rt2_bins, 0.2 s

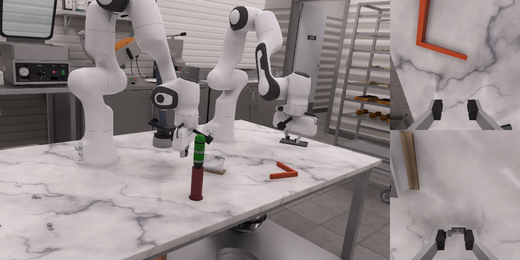R 373 -154 856, 0 -1 -100, 58 -81 0, 27. L 521 328 890, 0 0 -100, -100 -1 0, 36. Camera 1328 -910 1257, -74 62 -25, 63 77 6

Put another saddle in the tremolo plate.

0 130 165 132 128 128 121 254 128 128 128 128 128 128 141
